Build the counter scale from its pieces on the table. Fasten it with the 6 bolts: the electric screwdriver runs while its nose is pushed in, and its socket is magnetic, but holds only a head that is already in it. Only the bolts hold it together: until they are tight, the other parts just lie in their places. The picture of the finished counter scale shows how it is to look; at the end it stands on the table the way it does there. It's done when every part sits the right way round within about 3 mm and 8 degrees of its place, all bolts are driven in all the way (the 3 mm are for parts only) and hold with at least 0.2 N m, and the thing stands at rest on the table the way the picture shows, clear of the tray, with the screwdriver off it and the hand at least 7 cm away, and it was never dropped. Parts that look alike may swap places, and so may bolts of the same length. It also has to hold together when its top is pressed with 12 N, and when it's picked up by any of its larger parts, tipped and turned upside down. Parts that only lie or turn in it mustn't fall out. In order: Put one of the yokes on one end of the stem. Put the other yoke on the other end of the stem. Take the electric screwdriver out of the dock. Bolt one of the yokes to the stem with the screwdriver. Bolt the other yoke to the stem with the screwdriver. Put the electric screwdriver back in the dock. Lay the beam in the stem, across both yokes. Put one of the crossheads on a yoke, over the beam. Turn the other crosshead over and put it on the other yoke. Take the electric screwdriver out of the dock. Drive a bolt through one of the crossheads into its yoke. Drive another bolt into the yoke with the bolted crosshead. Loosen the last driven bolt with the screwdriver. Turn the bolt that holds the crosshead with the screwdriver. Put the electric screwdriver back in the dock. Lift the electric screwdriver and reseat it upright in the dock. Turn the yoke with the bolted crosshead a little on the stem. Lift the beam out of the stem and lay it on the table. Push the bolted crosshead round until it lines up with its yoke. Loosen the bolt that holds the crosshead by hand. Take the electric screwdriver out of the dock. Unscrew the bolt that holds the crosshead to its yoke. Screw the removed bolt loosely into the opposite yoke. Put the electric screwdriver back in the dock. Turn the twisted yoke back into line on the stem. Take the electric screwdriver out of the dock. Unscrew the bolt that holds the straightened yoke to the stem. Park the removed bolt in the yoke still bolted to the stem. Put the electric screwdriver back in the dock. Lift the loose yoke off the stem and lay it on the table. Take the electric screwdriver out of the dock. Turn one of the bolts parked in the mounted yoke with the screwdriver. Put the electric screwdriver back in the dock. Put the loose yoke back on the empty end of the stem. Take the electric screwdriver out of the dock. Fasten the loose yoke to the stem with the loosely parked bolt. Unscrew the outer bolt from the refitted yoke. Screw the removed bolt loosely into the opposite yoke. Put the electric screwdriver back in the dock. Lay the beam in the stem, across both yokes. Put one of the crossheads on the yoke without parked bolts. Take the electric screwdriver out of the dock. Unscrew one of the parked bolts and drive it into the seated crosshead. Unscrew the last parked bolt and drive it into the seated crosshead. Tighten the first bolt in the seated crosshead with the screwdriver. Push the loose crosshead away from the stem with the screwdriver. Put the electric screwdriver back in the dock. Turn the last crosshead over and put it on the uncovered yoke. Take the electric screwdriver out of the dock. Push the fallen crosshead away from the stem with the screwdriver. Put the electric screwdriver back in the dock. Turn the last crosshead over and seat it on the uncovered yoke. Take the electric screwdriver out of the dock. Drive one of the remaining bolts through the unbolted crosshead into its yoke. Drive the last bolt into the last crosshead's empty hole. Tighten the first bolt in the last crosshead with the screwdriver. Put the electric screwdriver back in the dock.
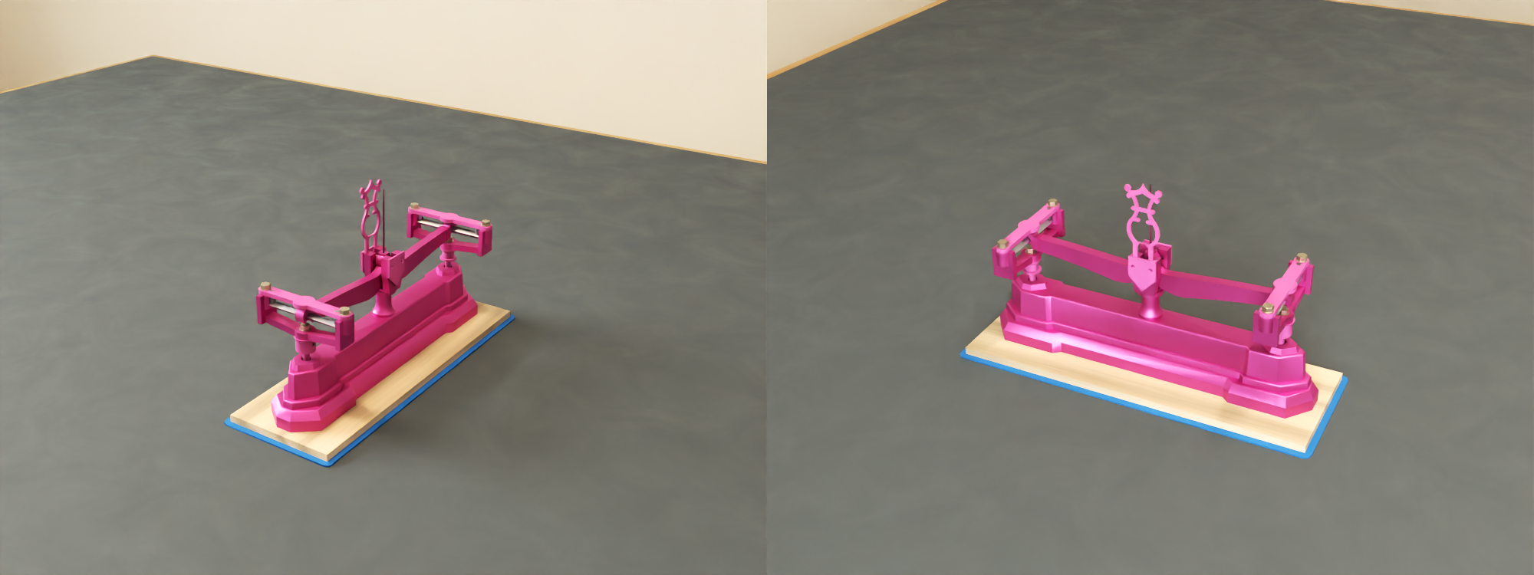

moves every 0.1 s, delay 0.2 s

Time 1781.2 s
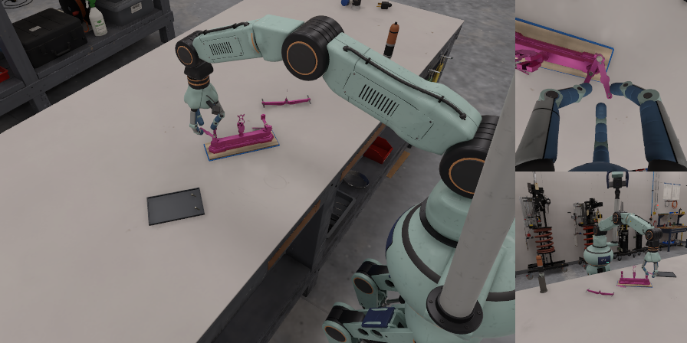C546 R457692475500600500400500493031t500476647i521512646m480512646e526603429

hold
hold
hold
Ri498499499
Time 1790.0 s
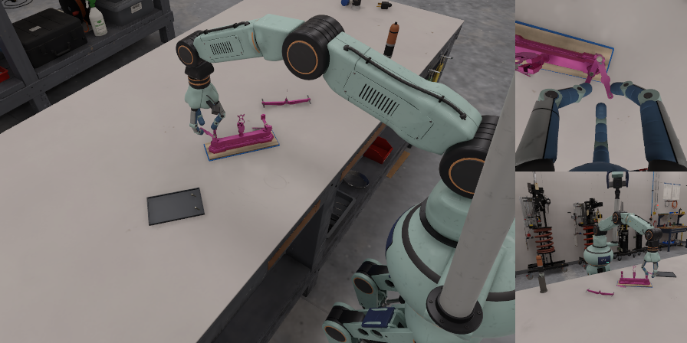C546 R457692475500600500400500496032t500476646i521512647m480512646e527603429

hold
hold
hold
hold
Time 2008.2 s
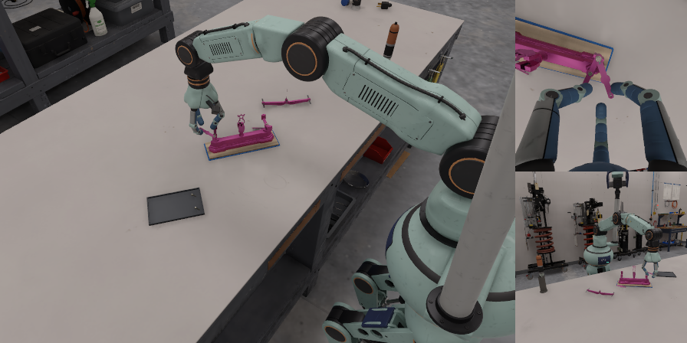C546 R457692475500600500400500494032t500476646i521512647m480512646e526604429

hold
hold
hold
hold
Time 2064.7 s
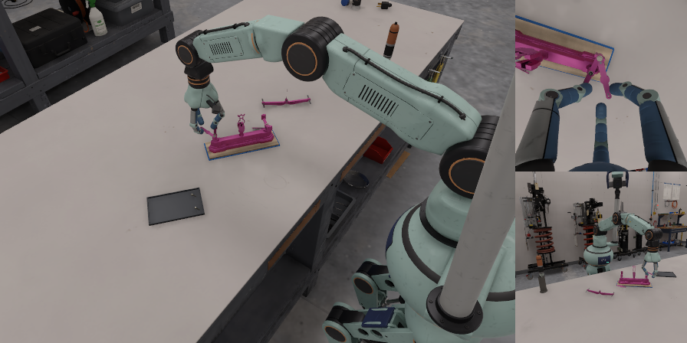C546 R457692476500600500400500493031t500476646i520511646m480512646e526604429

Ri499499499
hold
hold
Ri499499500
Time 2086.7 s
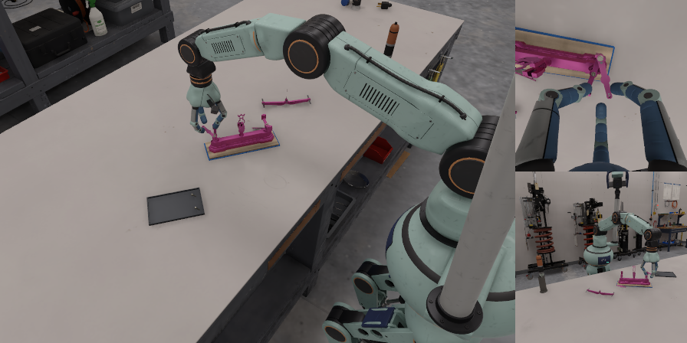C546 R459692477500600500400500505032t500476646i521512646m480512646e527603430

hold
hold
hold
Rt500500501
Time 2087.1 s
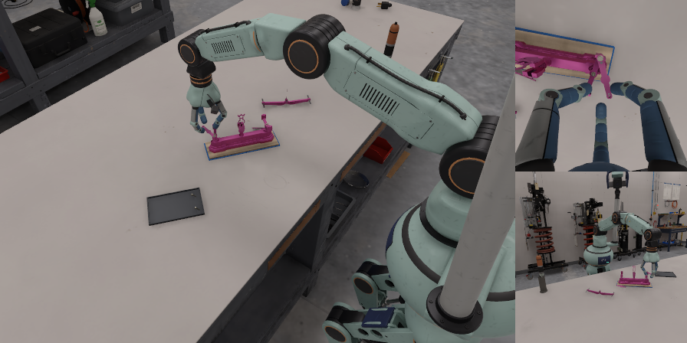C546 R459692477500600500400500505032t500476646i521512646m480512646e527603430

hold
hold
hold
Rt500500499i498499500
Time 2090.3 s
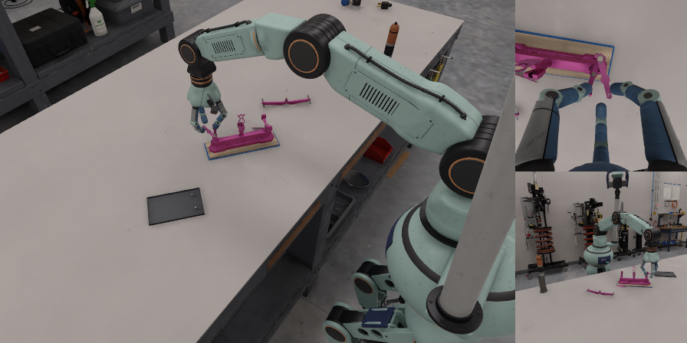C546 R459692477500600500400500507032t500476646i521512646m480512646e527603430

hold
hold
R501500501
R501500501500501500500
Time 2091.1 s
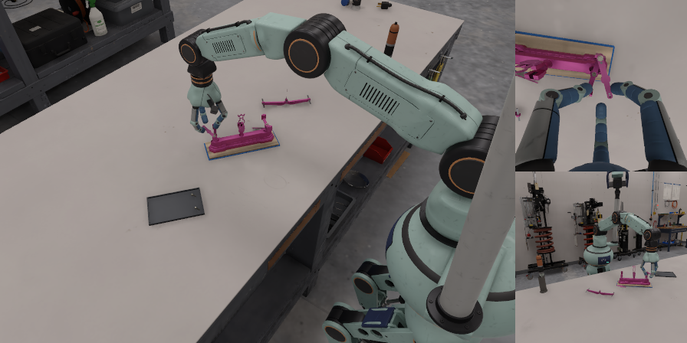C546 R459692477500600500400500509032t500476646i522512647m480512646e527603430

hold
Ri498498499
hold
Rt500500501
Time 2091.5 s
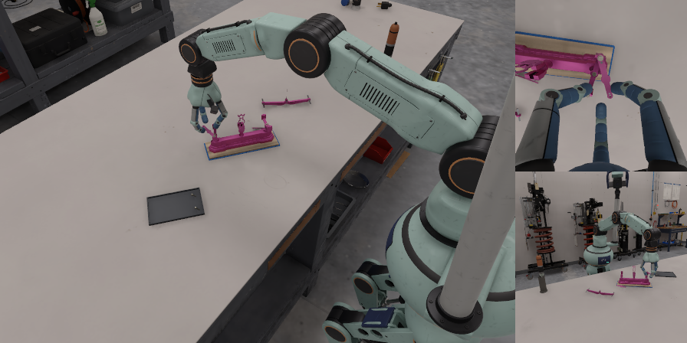C546 R459692477500600500400500509032t500476646i522512647m480512646e527603430

hold
Ri498498499
hold
hold
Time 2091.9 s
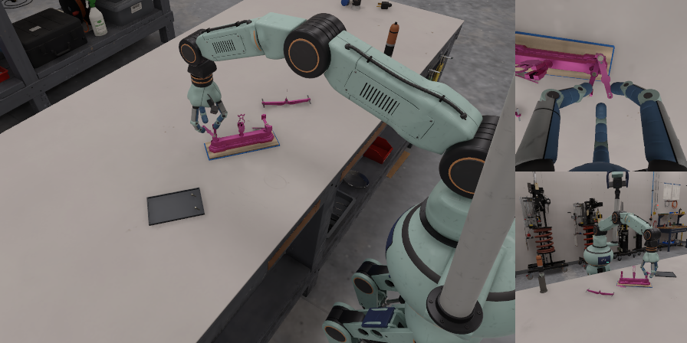C546 R459692477500600500400500509032t500476647i521512647m480512646e527603430

Rt500500499
Ri497498499
hold
hold
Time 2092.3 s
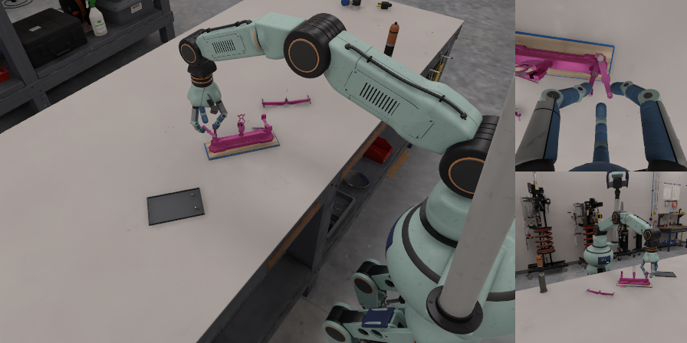C546 R459692477500600500400500509032t500476647i521512647m480512646e527603430

hold
Ri497497499
hold
hold
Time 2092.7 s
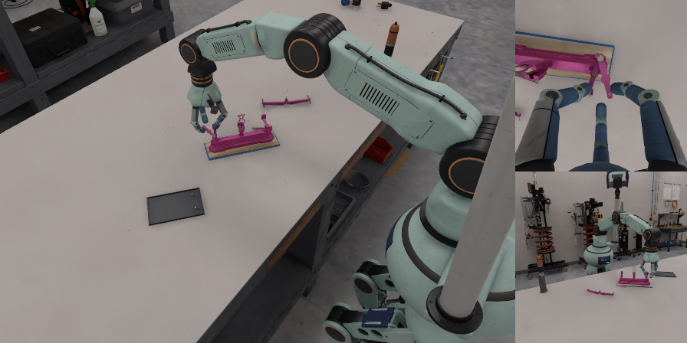C546 R459692477500600500400500509032t500476647i521512647m480512646e527603430

hold
hold
hold
hold
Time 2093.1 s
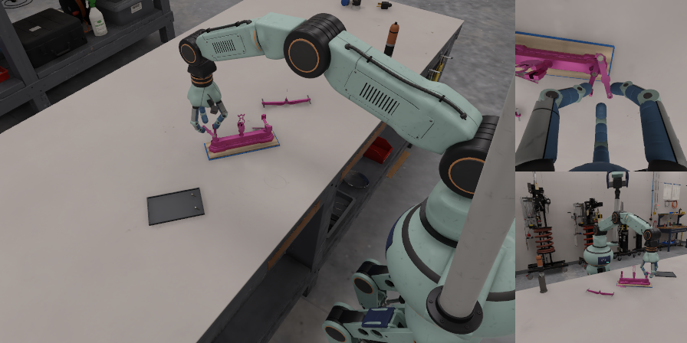C546 R459692477500600500400500509032t500476647i521512647m480512646e527603430

Ri497497498
R501500500500501500500
hold
R501500501500501500500
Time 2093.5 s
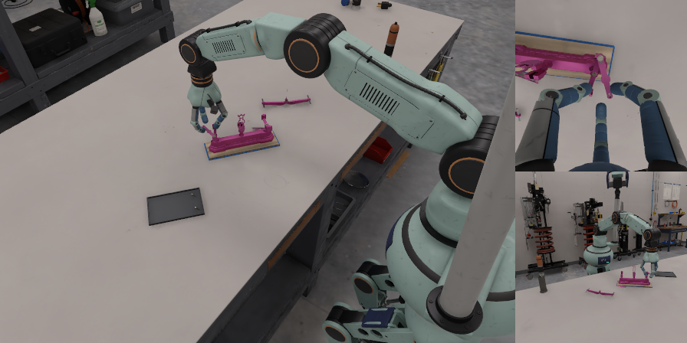C546 R459692477500600500400500509032t500476647i521512646m480512646e527603430

R502500501500501500500
R502500501500501500500
Ri498498499
hold
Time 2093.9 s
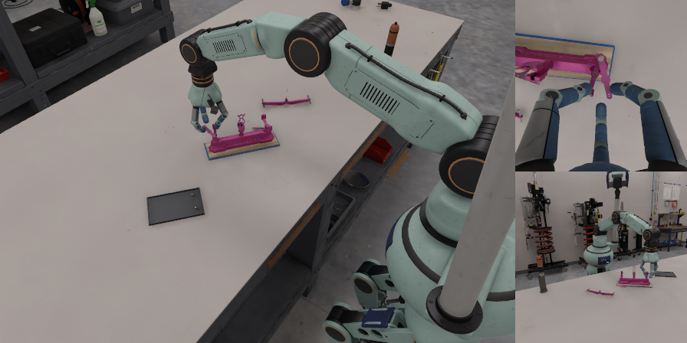C546 R460692477500600500401500511032t500476646i521512646m480512646e528602430

hold
hold
Ri497497500
hold
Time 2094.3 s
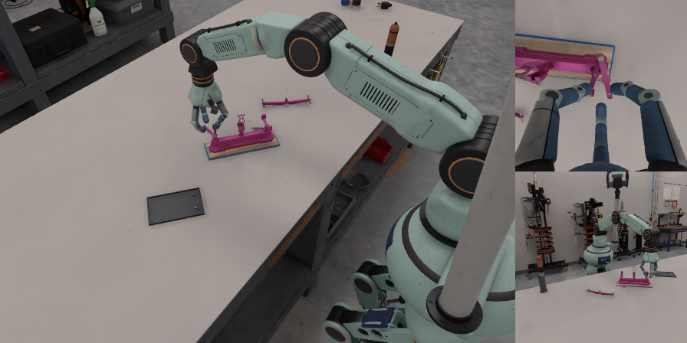C546 R460692477500600500401500511032t500476646i521512646m480512646e528602430

hold
hold
hold
hold
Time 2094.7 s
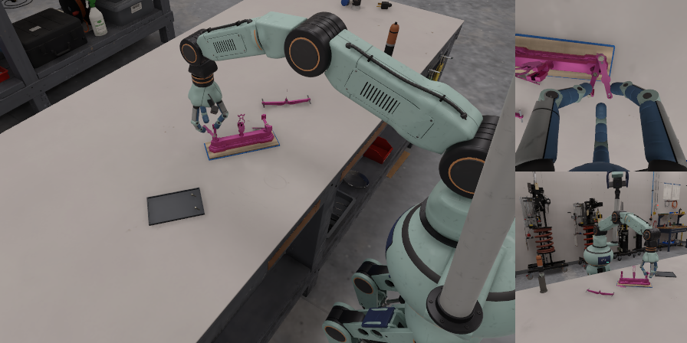C546 R460692477500600500401500511032t500476646i521512647m480512646e528602430

hold
hold
Ri497497498
hold
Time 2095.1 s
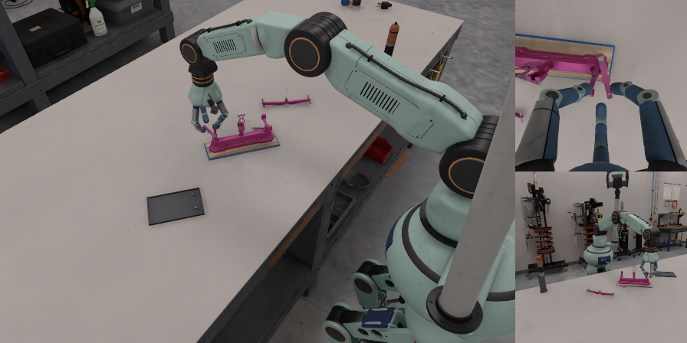C546 R460692477500600500401500511032t500476646i521512647m480512646e528602430

hold
hold
Ri498498499
hold
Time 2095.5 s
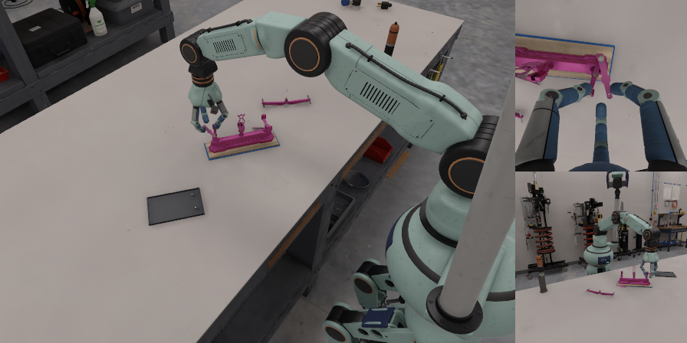C546 R460692477500600500401500511032t500476646i521512646m480512646e528602430

hold
hold
hold
hold
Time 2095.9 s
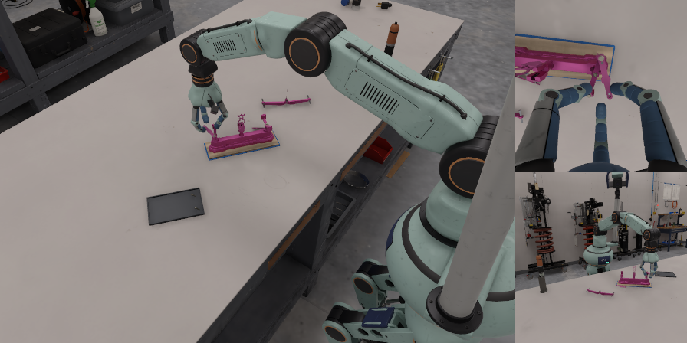C546 R460692477500600500401500511032t500476646i521512647m480512646e528602430

hold
R500500500500501500500
R501500500
R501500500500501500500
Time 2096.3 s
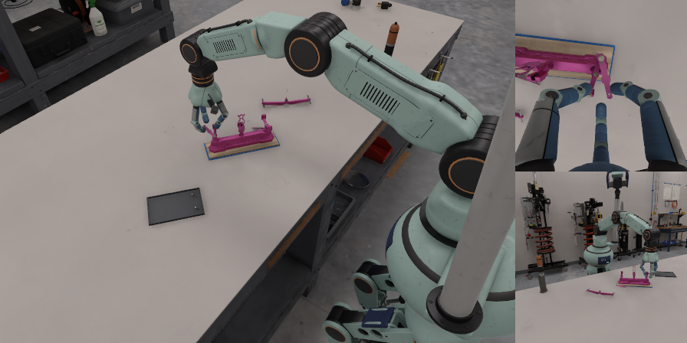C546 R460692477500600500401500511032t500476646i521512647m480512646e528602430

hold
R500499501500501500500
hold
hold
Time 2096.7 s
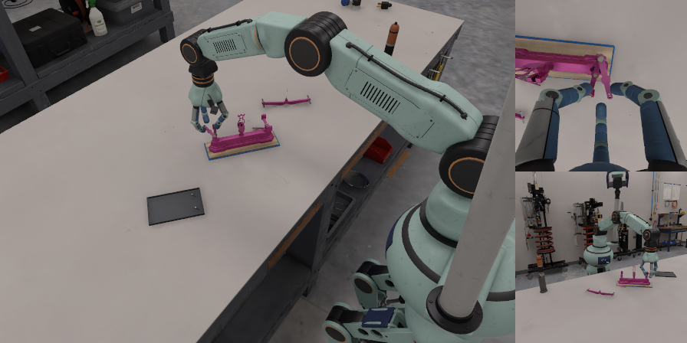C546 R460692477500600500401500513032t500476646i521512646m480512646e528602430

Ri497497499
hold
hold
hold
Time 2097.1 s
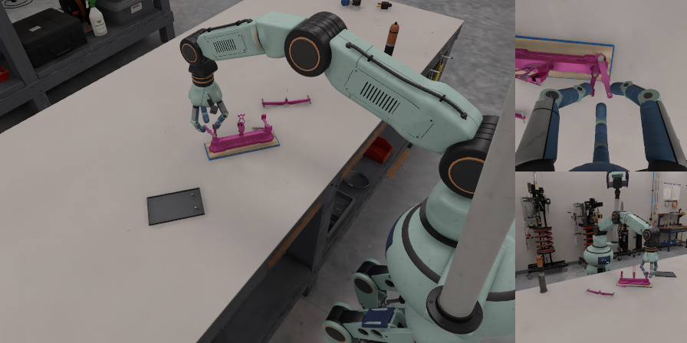C546 R460692477500600500401500513032t500476646i521512647m480512646e528602430

hold
hold
hold
Ri497498499
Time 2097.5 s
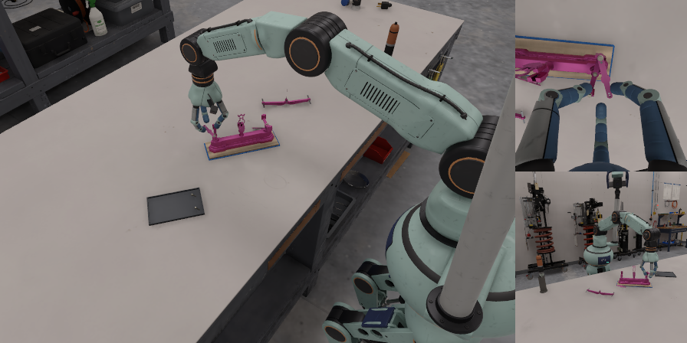C546 R460692477500600500401500513032t500476646i521512647m480512646e528602430

hold
hold
hold
hold
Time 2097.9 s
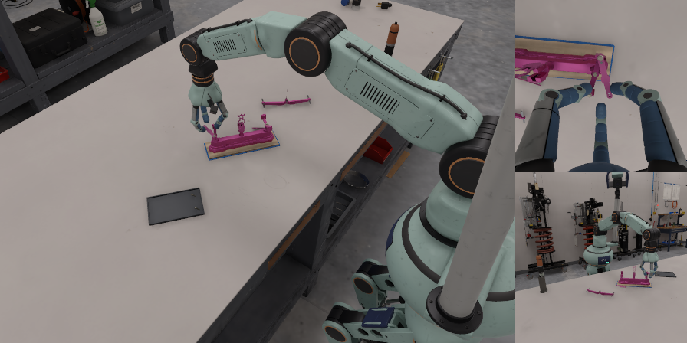C546 R460692477500600500401500513032t500476646i521512647m480512646e528602430

hold
hold
hold
hold
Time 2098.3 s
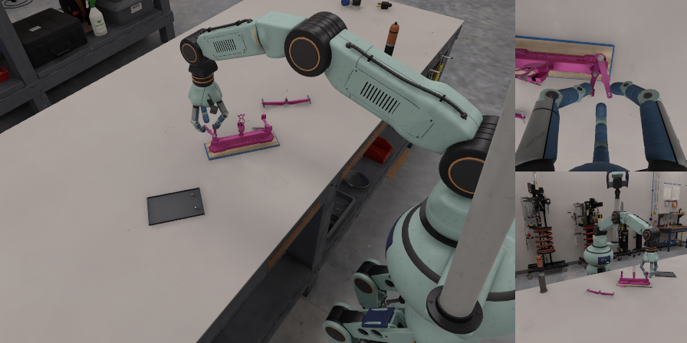C546 R460692477500600500401500513032t500476646i521512647m480512646e528602430

hold
hold
Ri496498498
hold
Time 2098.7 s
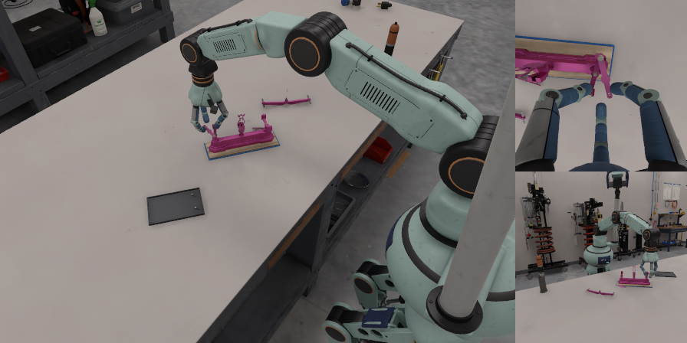C546 R460692477500600500401500513032t500476646i521512647m480512646e528602430

hold
Ri497498499
hold
hold
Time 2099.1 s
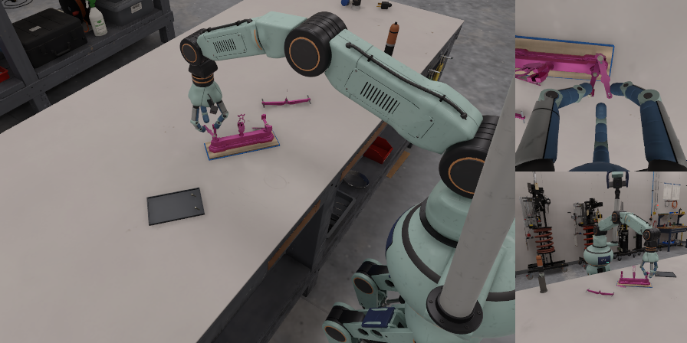C546 R460692477500600500401500513032t500476646i520512646m480512646e528602430

hold
hold
hold
hold
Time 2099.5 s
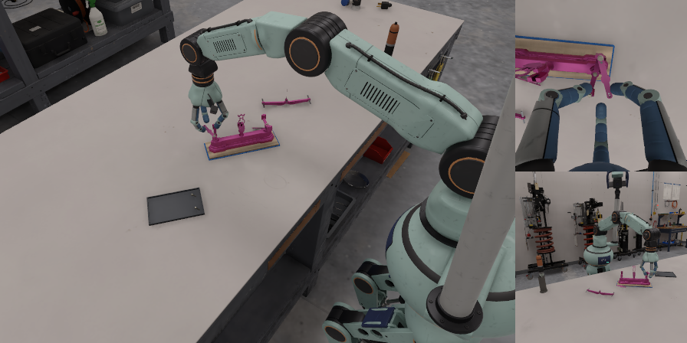C546 R460692477500600500401500513032t500476646i521512646m480512646e528602430

hold
hold
Ri497497499
hold
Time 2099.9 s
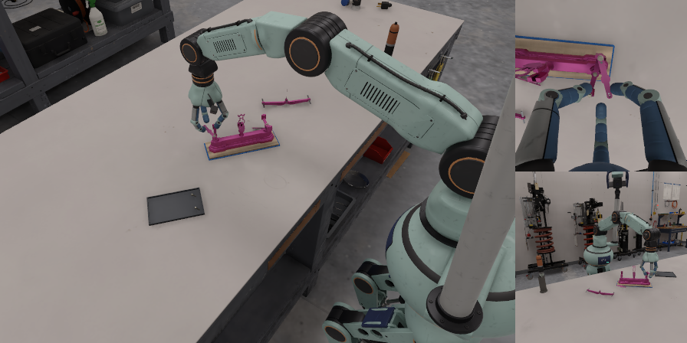C546 R460692477500600500401500513032t500476646i521512646m480512646e528602430

hold
hold
Ri497498499
hold
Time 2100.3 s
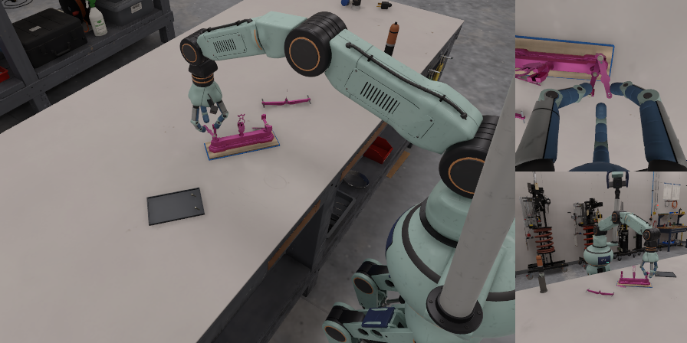C546 R460692477500600500401500513032t500476646i521512647m480512646e528602430

hold
hold
hold
hold
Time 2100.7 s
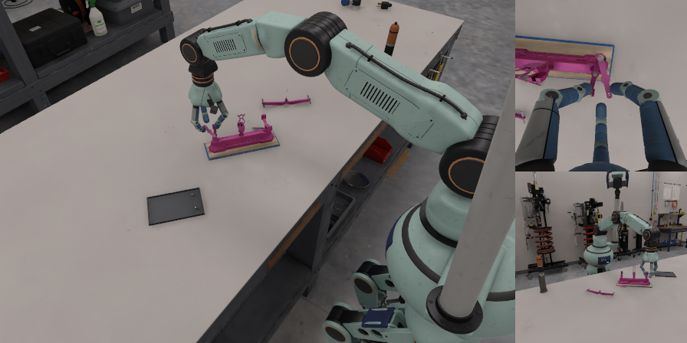C546 R460692477500600500401500513032t500476646i521512647m480512646e528602430

hold
hold
hold
hold
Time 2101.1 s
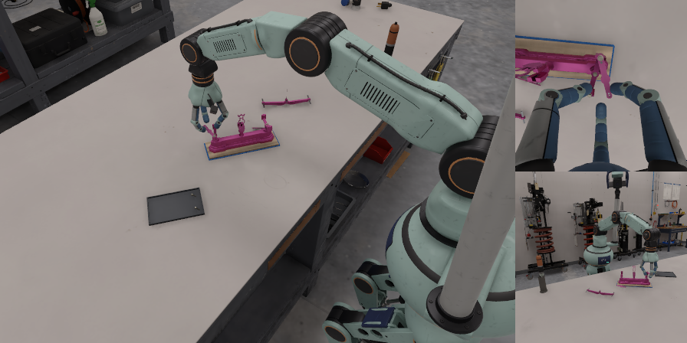C546 R460692477500600500401500513032t500476646i521512647m480512646e528602430

Ri498498499
hold
hold
hold
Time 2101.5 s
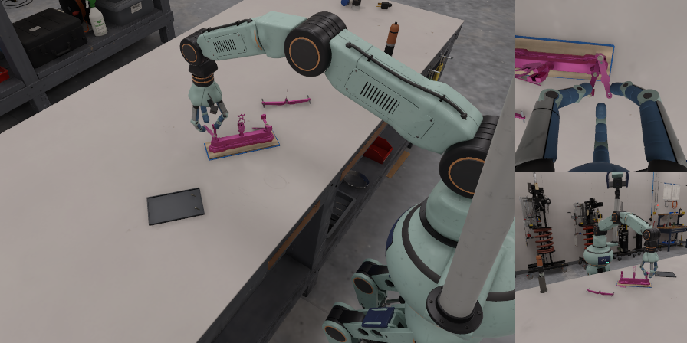C546 R460692477500600500401500513032t500476646i521512647m480512646e528602430

hold
hold
hold
hold
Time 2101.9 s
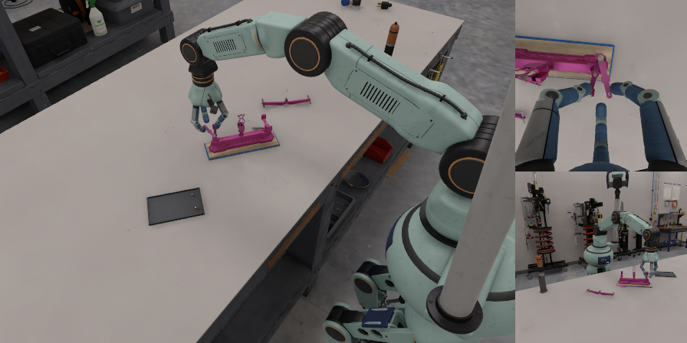C546 R460692477500600500401500513032t500476646i521512647m480512646e528602430

hold
hold
hold
Ri498499499
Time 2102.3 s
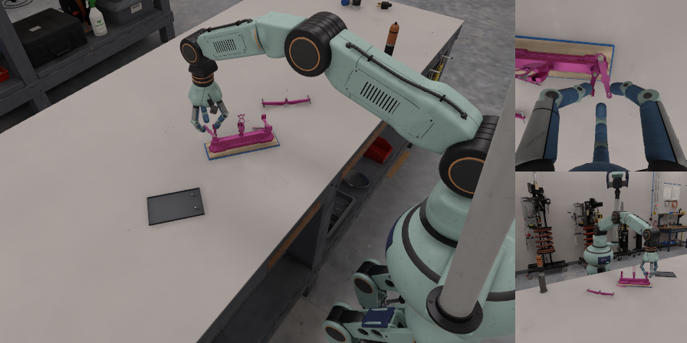C546 R460692477500600500401500513032t500476646i521512647m480512646e528602430

hold
hold
hold
hold
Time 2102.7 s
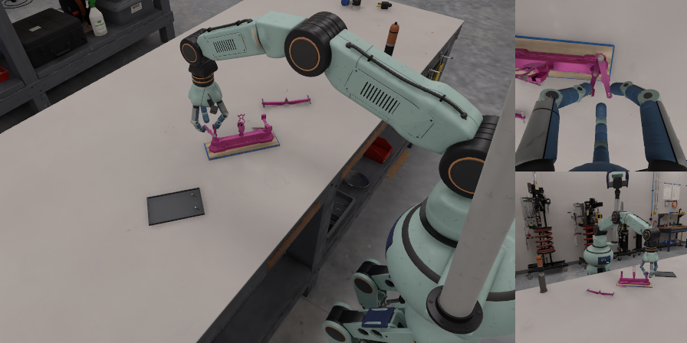C546 R460692477500600500401500513032t500476646i521512646m480512646e528602430

hold
hold
hold
hold
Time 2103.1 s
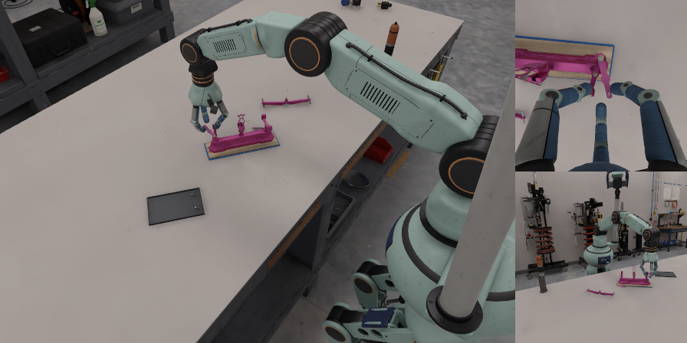C546 R460692477500600500401500513032t500476646i521512646m480512646e528602430

R499500500500498500500
R498501499500495500500
R496501498500492500500
R495500497500490500500
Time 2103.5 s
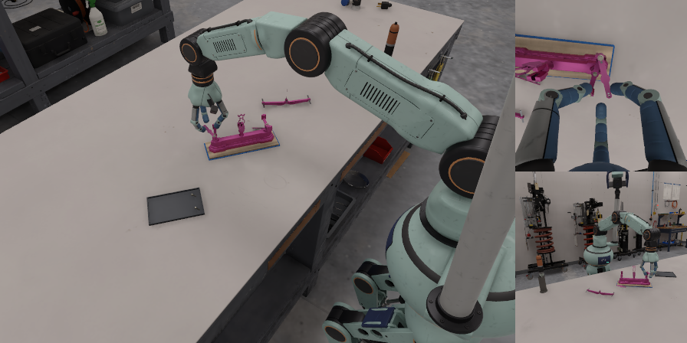C546 R460692477500600500401500511032t500476646i520512646m480512646e528602430

R495500497500489500500i501500500
R495500497500489500500i501501501
R496500497500489500500
R496500498500489500500
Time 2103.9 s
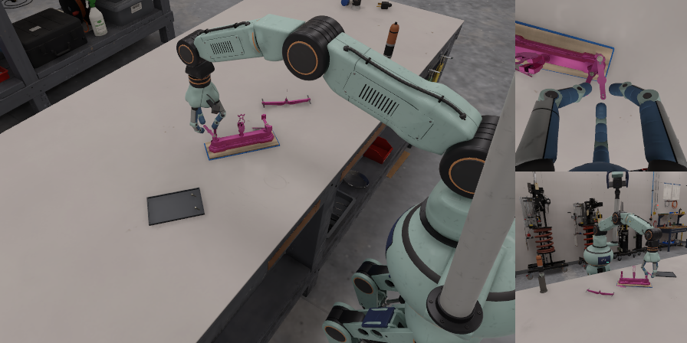C546 R458692476500600500400500496031t500476647i520511646m480512646e527604429

R496500498500489500500i501500500
R496501497500489500500
R496501496500488500500
R495500495500487500500
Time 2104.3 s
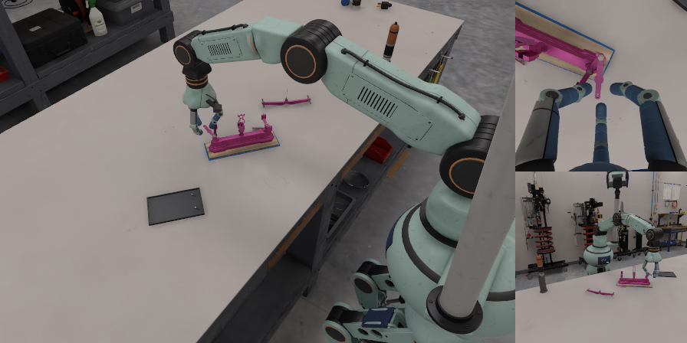C546 R456692475500600500403500477032t500476646i521512647m480512646e526606429

R495499495500487500500
R496500495500487500500
R496500494500486500500
R496500493500486500500t500504499
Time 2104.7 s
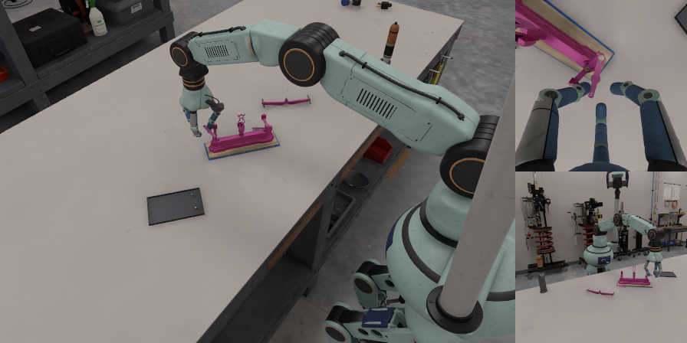C546 R454692473500600500408500460034t500473647i521512647m480512646e525606428

R496500493500486500500
R496500493500487500500t500506498
R497501494500489500500t500507498
R498501495500492500500
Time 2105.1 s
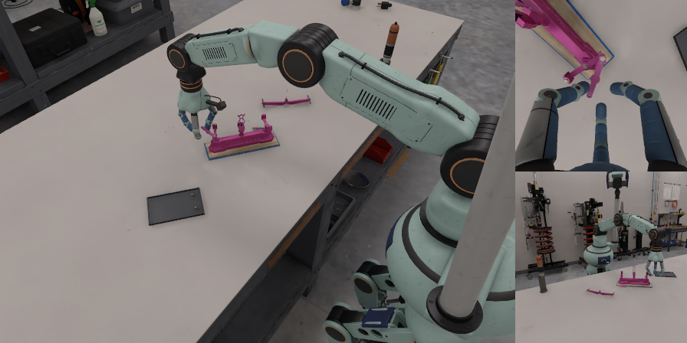C546 R453692470500600500419500442034t500473647i521512647m480512646e524606427

R499500497500496500500t500505499
Rt500505499
hold
hold
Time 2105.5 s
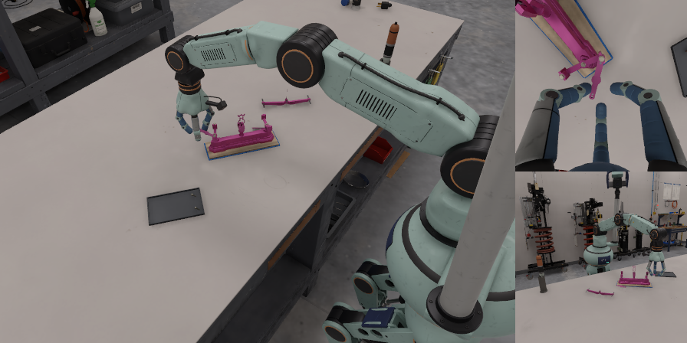C546 R452692469500600500425500434032t500476647i521512647m480512646e524606426

hold
hold
Rt500504498
hold
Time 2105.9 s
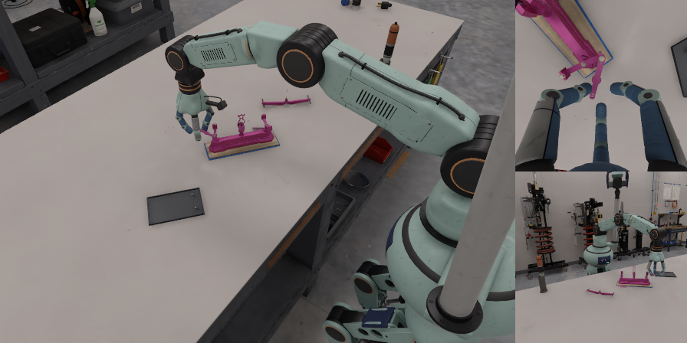C546 R452692469500600500425500434032t500476647i521512647m480512646e524606426

R500500500500503501500
R500500501500506501500
R501500503500508500500
R501500504500510500500
